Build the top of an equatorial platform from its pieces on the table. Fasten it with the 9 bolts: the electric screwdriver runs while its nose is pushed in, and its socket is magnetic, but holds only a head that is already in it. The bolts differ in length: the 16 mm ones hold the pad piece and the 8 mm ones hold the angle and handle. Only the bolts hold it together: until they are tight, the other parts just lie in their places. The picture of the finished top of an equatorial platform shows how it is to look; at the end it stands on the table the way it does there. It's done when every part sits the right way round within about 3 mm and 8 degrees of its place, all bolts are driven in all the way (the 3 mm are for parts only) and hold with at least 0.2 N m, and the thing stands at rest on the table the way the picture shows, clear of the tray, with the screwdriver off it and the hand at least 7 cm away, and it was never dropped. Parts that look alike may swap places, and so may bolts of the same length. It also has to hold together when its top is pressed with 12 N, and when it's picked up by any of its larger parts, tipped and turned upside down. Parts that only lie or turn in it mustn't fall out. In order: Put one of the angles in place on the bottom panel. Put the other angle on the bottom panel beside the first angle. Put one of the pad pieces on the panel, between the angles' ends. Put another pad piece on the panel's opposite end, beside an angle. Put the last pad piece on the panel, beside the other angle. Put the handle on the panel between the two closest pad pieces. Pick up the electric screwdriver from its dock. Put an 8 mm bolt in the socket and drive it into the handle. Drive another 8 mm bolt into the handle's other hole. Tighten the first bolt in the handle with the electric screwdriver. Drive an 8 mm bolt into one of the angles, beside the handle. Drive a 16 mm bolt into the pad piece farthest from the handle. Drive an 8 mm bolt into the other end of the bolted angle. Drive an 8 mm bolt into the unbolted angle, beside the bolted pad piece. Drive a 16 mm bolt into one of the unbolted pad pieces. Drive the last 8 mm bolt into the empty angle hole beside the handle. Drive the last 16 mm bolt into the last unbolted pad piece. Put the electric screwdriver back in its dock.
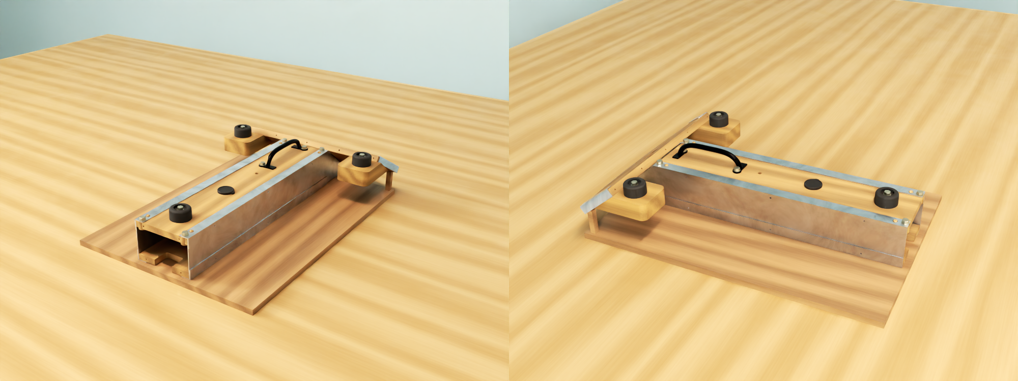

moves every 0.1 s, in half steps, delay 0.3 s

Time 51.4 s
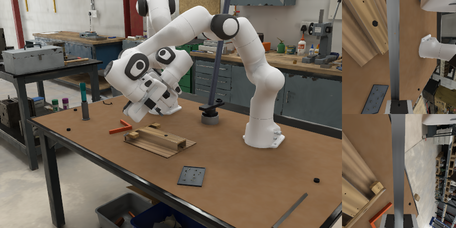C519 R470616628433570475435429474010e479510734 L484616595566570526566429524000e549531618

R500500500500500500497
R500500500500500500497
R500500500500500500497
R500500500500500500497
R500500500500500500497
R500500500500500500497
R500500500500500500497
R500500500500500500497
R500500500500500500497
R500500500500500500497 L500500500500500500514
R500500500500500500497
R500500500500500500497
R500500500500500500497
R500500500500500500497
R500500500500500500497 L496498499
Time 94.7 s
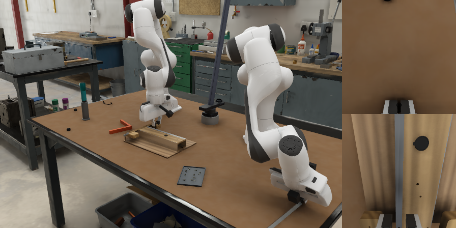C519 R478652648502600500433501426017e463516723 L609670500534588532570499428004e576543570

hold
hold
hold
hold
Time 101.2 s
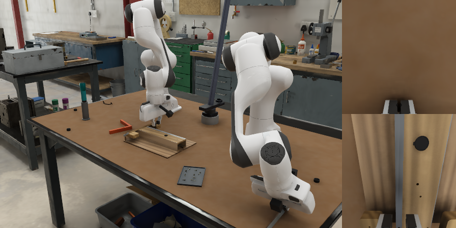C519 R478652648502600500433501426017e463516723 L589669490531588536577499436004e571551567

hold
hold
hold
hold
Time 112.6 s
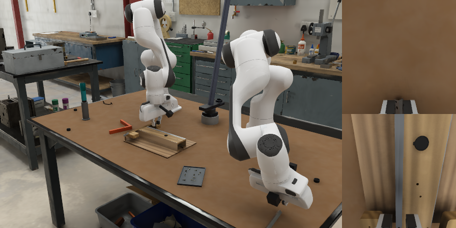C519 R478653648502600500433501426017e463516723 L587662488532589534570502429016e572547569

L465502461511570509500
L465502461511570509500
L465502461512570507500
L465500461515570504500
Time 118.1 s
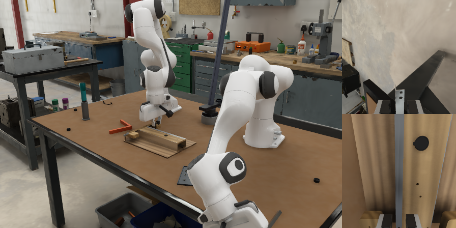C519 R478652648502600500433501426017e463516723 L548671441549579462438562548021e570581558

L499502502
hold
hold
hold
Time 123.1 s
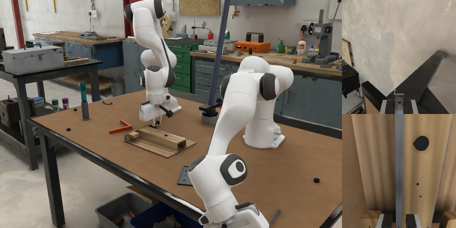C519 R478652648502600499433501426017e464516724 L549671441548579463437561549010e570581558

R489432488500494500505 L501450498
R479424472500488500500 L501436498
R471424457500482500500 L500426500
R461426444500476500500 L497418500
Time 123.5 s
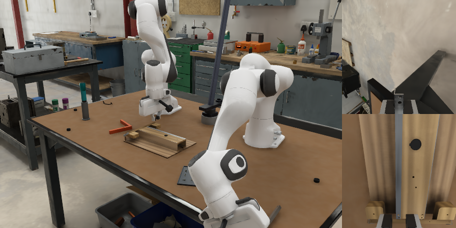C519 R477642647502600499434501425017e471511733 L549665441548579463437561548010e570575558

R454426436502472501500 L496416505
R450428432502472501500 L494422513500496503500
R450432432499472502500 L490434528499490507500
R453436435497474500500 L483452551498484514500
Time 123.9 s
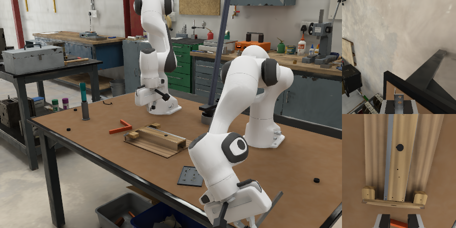C519 R470626638502600499446501416022e474510736 L549649441548579462437561548010e571564561

R457442439500476500500 L476468573497480519500
R464454452500480500500 L471480591495476522500
R476466467499486502500 L469488599495474525500
R488480483499492502500 L468490601494472526500e502430557
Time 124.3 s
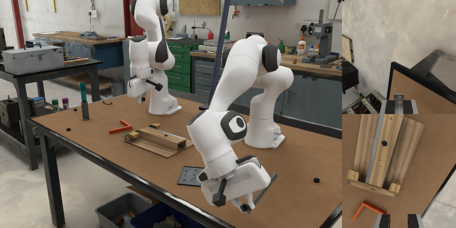C519 R461614625502600500463500407022e469511733 L547638447546581464431558543010e572554565

R495492493 L469490599492472525500
L468490601491472524500
L471488601491472524500
L470488602491472524500
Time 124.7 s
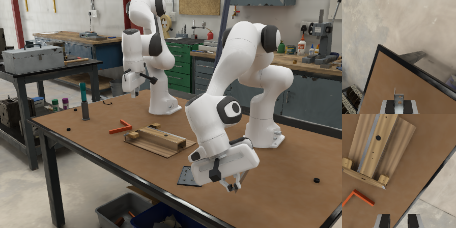C519 R456606618502600500474501404022e464513730 L540634466537587468415546526010e573537576

R500500500 L471488601492472522500
L471488598496472520500
L469488594500470518500
L468488595503468515500
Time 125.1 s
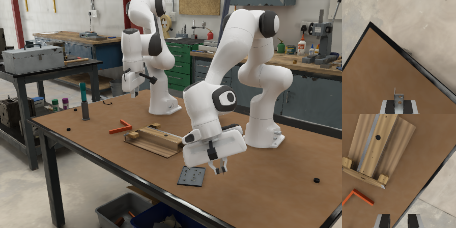C519 R455606618502600500474501404022e464513730 L533632488528590467405531504010e575525589

L469490597506468515500
L468490598506468515500
L469488597504468517500
L469486599503468518500
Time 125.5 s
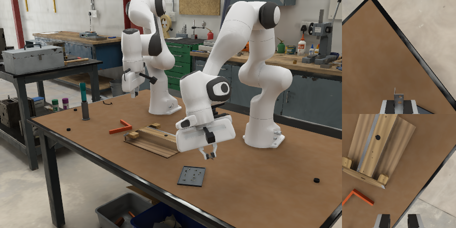C519 R455606618502600500474501404022e464513730 L527629508522593470403518482010e579518599

L469486599503468518500
L469488599503468515500
L467488602501470514500
L468486601503468513500
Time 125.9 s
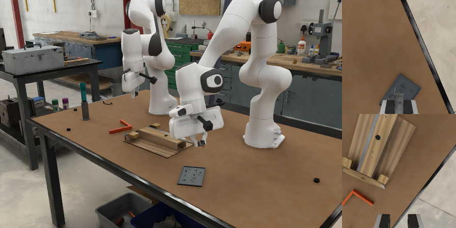C519 R455606618502600500474500404022e464513730 L521626529517596477408506460010e584513609

L469486599505468509500
L471486598508468506500
L469486599507468504500
L467486600507466504500
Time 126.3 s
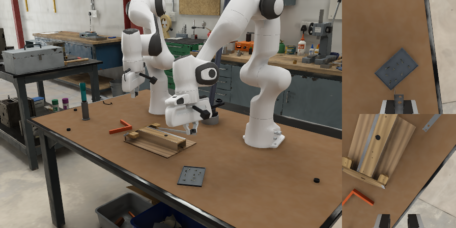C519 R455606618502600500474500404022e464513730 L514623550511597480420497440010e589509618

L467488600507466504500
L467490602509468505500
L466492604509468505500
L467490600508468506500
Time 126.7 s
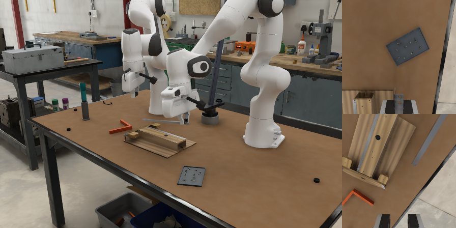C519 R455606618502600500474500404022e464513730 L507620573511599488440497420010e593508626

L469488594506468505500
L473490579506474505500
L480492561505480504500
L489494538503488503500
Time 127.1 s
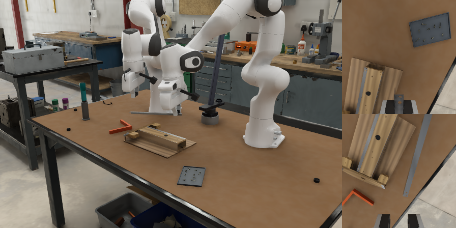C519 R455606618502600500474500404022e464513730 L501618594509599495462499408010e594507630

L495496519502494501500
L498498506
hold
hold
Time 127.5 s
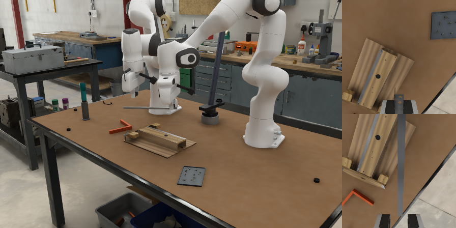C519 R455606618502600500474500404022e464513730 L497616605507600498474500403010e595507631

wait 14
R500502500
R500508500498500499500
R503518500
R503532500498500496500
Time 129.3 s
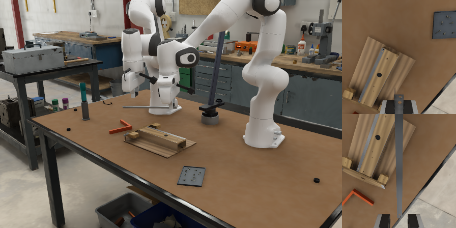C519 R455606618502600500474500404022e464513730 L497616606507600499474501403010e595507631

R506542499
R503544500498500496500e473512485
R504538498498498496500
R500526497
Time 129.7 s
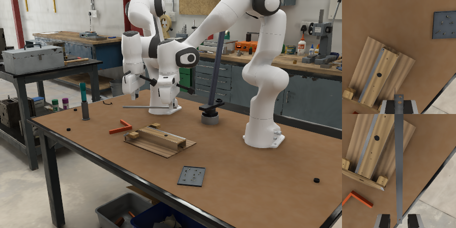C519 R456609618503600499474500403022e463514729 L497616606507600499474501403010e595507631

R503514497
R500506500
hold
hold
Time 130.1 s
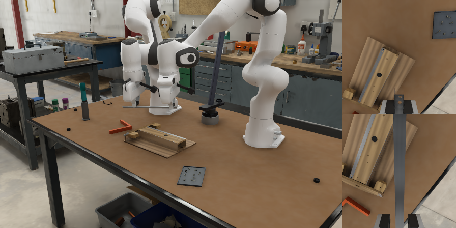C519 R456617617506600498474500403022e458516726 L497616606507600499474501403010e595507631

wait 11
R498502499
hold
R497502500
hold
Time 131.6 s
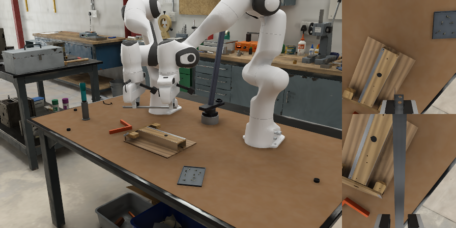C519 R456618617505600498474500403022e458516726 L497616606507600499474501403010e595507631

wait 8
R500500500500500500493
hold
hold
R500500500500500500493
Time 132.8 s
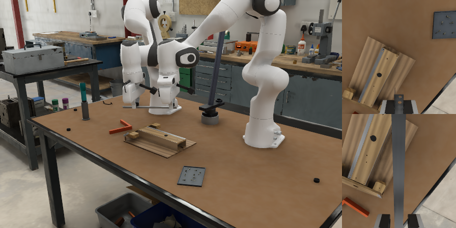C519 R456618617505600498474500403022e458516726 L497616606507600499474501403010e595507631

hold
R500500500500500500497
hold
R500500500500500500497
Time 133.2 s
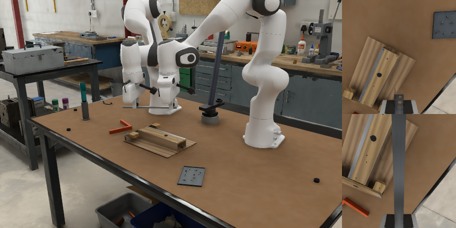C519 R456618617505600498474500403011e458516726 L497616606507600499474501403010e595507631

R500500500500500500497
R500500500500500500497
R500500500500500500497
R500500500500500500497
R500500500500500500497
R500500500500500500497
R500500500500500500497
R500500500500500500497
R500500500500500500497
R500500500500500500497
R500500500500500500497
R500500500500500500497
R500500500500500500497 L499500502502500501514
R500500500500500500497 L499500502502500501511
L500500500500500500500
hold
L500498500
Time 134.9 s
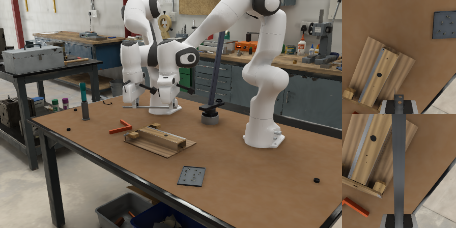C519 R456618617505600498475500403010e458516726 L497616606507600499475501403012e595507631

L500490500
L498476499
L497460500
L496452502
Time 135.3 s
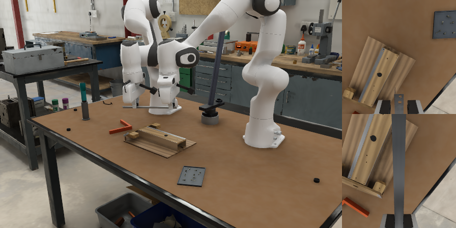C519 R456618617505600498475500403010e458516726 L497616606507600499475501403021e595507631

L497462500
L500480500
L500492500
hold
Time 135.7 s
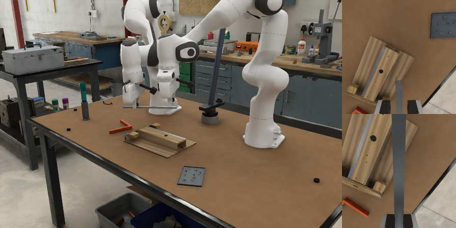C519 R456618617505600498474500403010e458516726 L496609606507600499475501403021e599507633

hold
hold
hold
hold
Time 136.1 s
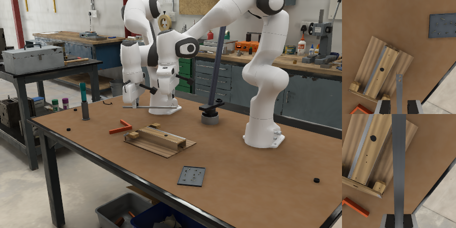C519 R456618617505600498475500403010e458516726 L496606606507600499475501403021e600507633

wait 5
R500500500500500500497
R500500500500500500497
R500500500500500500497
R500500500500500500497
R500500500500500500497
R500500500500500500497
R500500500500500500497
R500500500500500500497
R500500500500500500497
R500500500500500500497
R500500500500500500497
R500500500500500500497
R500500500500500500497
R500500500500500500497
R500500500500500500497
R500500500500500500497
R500500500500500500497
R500500500500500500497
R500498500500500500497
R500498500500500500497
R500500500500500500497
hold
hold
hold
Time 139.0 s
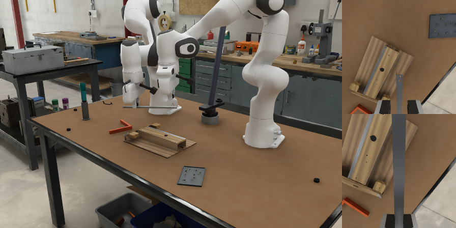C519 R456618617505600498474500403010e458516726 L496606606507600499475501403021e600507633

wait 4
R500500500500500500497
R500500500500500500497
R500500500500500500497
R500500500500500500497
R500500500500500500497
R500500500500500500497
R500498500500500500497
R500498500500500500497
R501500498500500500497
hold
R500500500
hold
hold
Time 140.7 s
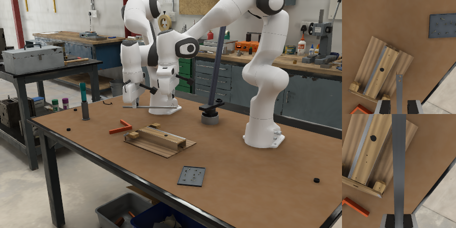C519 R456618617505600498474500403010e458516726 L496606606507600499475501403021e600507633

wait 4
L500500500500500500523
R503502505500496500500 L502502494500498500500
R506504515500492500497 L507504488500496500500
R512508533499480502497 L516510472500488500500
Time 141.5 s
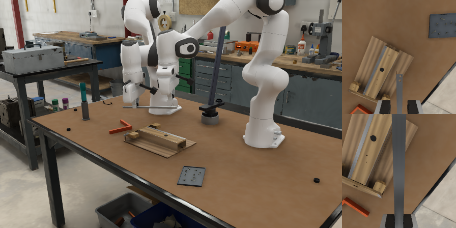C519 R456618617505600498475500403010e458516726 L496606606507600499475501403021e600507633

R519512552499468502497 L524516455500480500500
R527516574499456502500 L535524436502472501500
R529518587499448502497 L543530424500468503500
R533518595499444502497 L549532413499466502500
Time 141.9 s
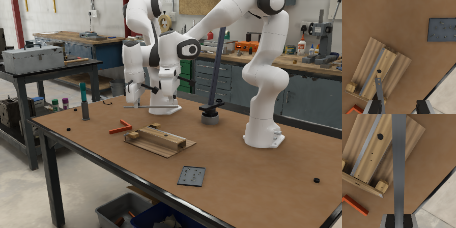C519 R458620624505600498489499401010e462514730 L499608600507600500483501401044e600507633

R534518596500442503500 L553532411499466502500
R534520591500440503500 L560526412499468502500
R535520583502438501500 L565522416499470502500
R532522565500436500500 L569520420499472502500
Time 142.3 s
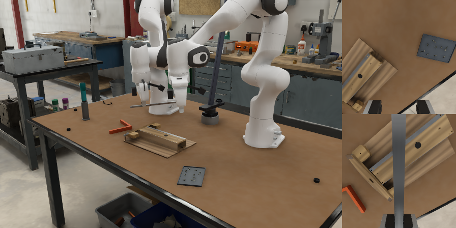C519 R465624643504600498529497404010e482508741 L510615583506600502507501400044e600507630

R530524546500434500500 L572520422499474502500
R525526526502432501500 L575520425499476502500
R524526509500428503500 L577520426497476500500
R521526499499428502500 L575522425498476499500
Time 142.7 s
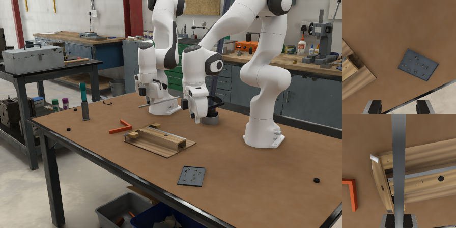C519 R471628656503600499565497424010e492508749 L522619568504600502526501403044e601507629

R522526492499430502500 L575524425500476500500
R522526477499432502500 L576522430499476502500
R522526458500434500500 L578520440497476500500
R523522438500440500500 L584518453497476500500
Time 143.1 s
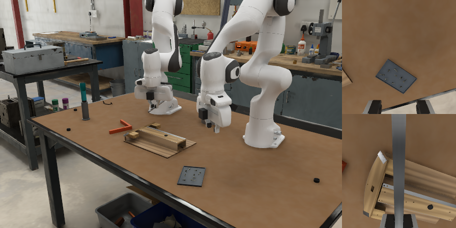C519 R475634658502600500595498468010e489508748 L538623552503600503542501409044e602507626

R524518421498442499500 L589518462498478499500
R526516410498444499500 L595518467500478500500
R524520405498446499500 L597518471500478500500
R524522403497446500500 L600518474497478500500
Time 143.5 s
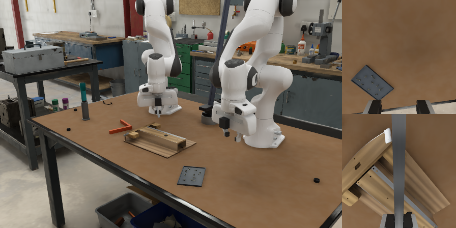C519 R480638648501600501599499516010e477510737 L556628540502600502558501418044e602507622

R521524403497448500500 L598518472497478500500
R519528414497454500500 L600520474500478500500
R515534432497462500500 L599518475500478500500
R511538455497476500500 L599518481498476499500
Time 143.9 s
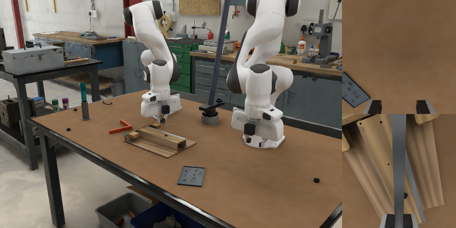C519 R486643626501600500581499558010e459522715 L579632533501600502571500430044e606507620

R509538474499486502500 L601520488498474499500
R503534490 L599524499498474499500
R501526498 L597526508497472500500
R499514502 L597528515497470500500
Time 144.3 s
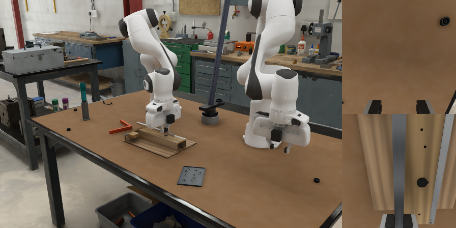C519 R488651615500600500567500574010e455532704 L600636529501600502583501443044e607508616

R502504501 L598530519498468499500
L593532520500470500500
L582532517498472499500
R500500500 L564536511498478499500
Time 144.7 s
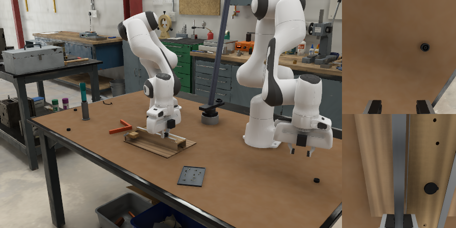C519 R488655615500600500567500574010e455534703 L619641531500600500592500460044e609508613

L545542509498486499500
L525550505
L512554502501496498500
L503554500501498498500
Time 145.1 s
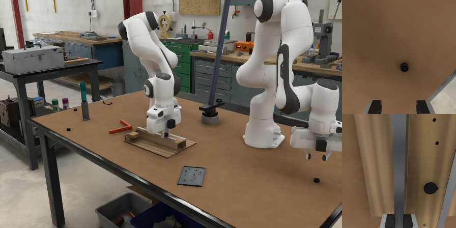C519 R488655615500600500567500574010e455534703 L636649535499600500598500478044e609511604

L500550500
L497540500
R500500500 L497528500
L498514499
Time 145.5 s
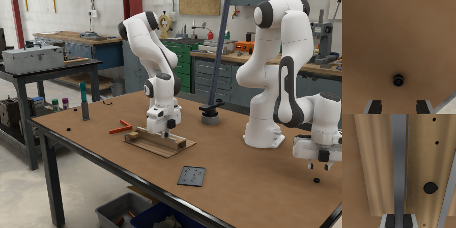C519 R488655615500600500567500574010e455534702 L637659535500600500598500480044e607515594

R500500500500500500497
R500500500500500500497
R500500500500500500497
hold
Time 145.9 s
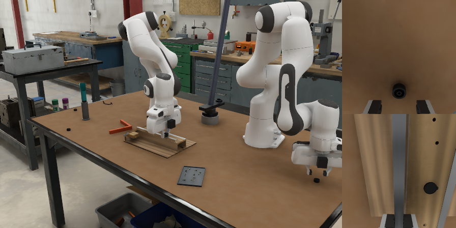C519 R488655615500600500567500574010e455534703 L637664535500600500598500480044e607519587

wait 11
R500500500500500500497
R500500500500500500497
R500500500500500500497
R500500500500500500497
R500500500500500500497
R502502501500500500497
R505504507498500499497
R508508509498500499497
R509514510
R509516508500498500497
R505512507500500500497
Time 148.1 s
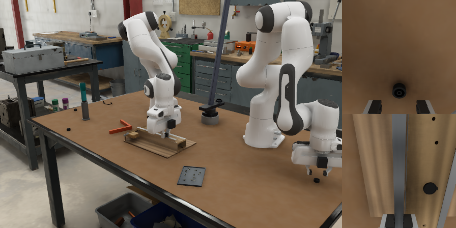C519 R489655615500600499567500574010e455534703 L637664535500600500598500480044e607519587

R500506503
hold
hold
hold
